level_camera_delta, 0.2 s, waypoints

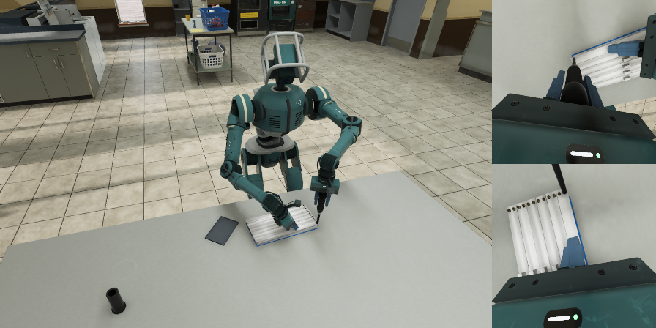R 217 958 898, 57 81 16, 28 -1 -96, 0. L 323 846 931, 0 100 -1, -97 0 24, 35. Base. Camera 999, 0 57 82, 100 0 0

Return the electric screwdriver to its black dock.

R499505501501500501500 L500506501501500500465 B500500500
